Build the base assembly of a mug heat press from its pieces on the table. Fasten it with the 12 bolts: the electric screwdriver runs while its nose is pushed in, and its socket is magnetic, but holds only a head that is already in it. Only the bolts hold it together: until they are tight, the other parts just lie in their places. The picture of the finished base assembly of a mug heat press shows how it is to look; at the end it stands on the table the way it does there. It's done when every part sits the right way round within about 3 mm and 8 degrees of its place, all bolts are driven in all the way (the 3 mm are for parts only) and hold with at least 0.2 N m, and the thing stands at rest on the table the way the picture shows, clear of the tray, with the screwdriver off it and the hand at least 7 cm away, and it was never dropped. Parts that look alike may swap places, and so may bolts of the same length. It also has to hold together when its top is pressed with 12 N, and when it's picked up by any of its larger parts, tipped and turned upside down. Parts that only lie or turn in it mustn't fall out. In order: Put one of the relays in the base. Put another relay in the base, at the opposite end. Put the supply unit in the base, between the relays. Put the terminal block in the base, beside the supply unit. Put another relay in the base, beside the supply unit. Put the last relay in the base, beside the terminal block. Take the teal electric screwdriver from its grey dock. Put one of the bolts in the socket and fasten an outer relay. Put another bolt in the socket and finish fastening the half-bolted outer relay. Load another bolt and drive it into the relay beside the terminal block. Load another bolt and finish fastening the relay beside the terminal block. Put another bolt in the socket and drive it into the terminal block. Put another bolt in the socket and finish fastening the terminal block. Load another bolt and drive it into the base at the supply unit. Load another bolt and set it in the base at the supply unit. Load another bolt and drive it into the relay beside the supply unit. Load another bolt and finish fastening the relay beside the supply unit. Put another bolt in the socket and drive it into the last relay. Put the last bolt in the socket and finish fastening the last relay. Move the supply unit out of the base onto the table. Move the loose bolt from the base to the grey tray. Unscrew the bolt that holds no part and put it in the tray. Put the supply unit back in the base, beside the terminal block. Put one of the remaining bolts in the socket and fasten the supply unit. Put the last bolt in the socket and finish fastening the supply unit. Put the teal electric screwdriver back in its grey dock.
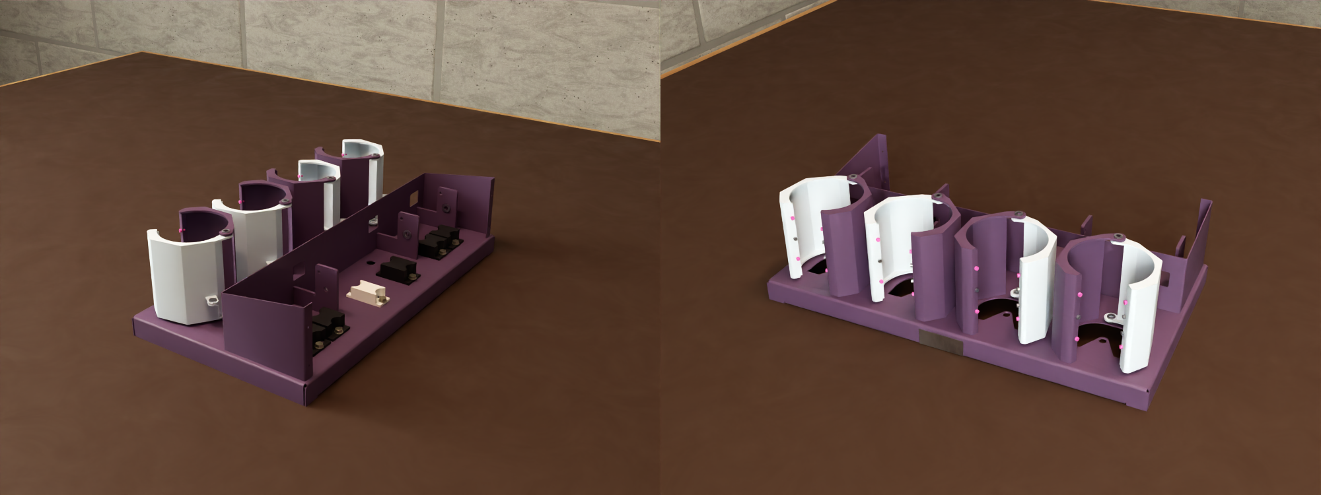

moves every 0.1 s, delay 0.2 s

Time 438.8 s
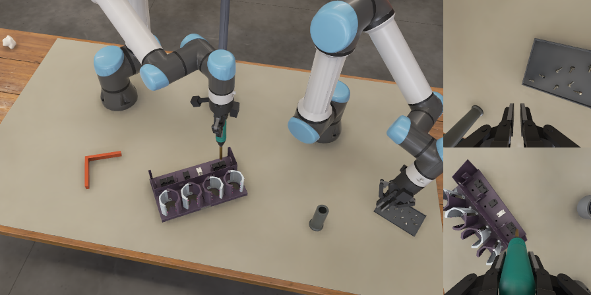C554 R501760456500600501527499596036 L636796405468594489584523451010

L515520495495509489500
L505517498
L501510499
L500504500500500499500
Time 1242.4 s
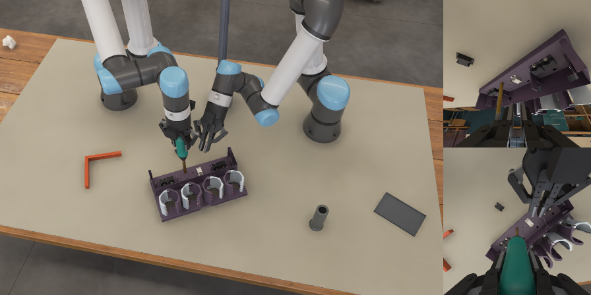C554 R469766444499600499596500471036 L486787456470570436591500458010

R501499501500450499500
R501499501500450500500
R501499501500449500500
R501499501500449499500
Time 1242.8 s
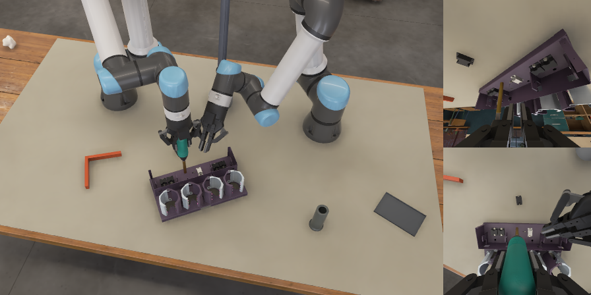C554 R469766444501600499589500545036 L486787456470570436591500458010

R500499501500449500500
R500499501500450500500
R500499501500450500500
R500499501500450500500
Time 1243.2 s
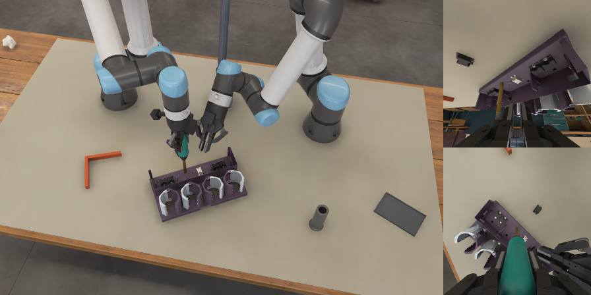C554 R470766444501600500533499595036 L486787456470570436591500458010

R500499501500450500500
R499499501500450500500
R499499501500450500500
R499499501500450500500
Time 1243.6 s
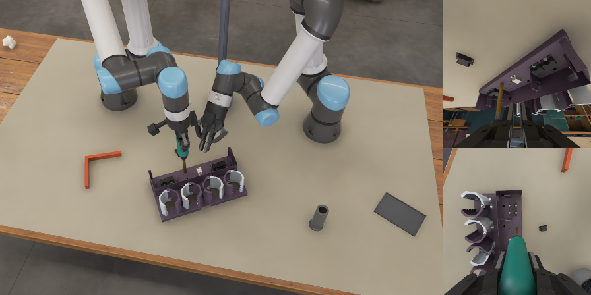C554 R470766445501600502458499591036 L486787456470570436591500458010

R499499501500450500500
R499499500500456500500
R499499500500468500500
R499499500500481500500
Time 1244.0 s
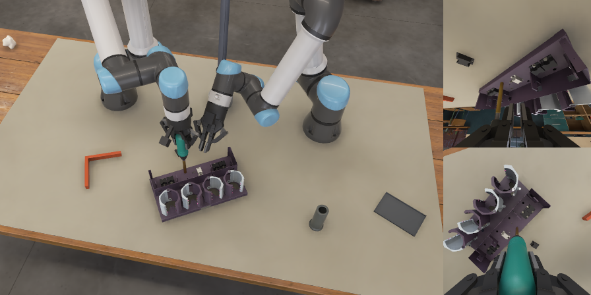C554 R469766445500600502407500537036 L486787456470570436591500458010

R500499500500492500500
R500499500500498500500
hold
hold
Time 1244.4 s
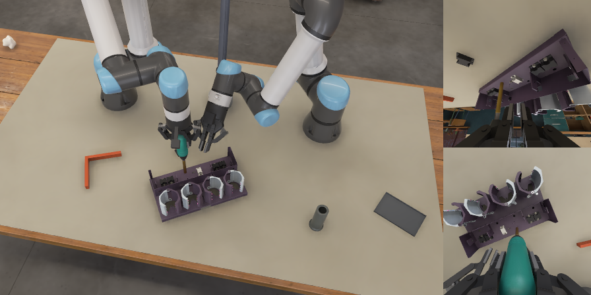C554 R469766445500600502400500505036 L486787456470570436591500458010

hold
hold
hold
hold
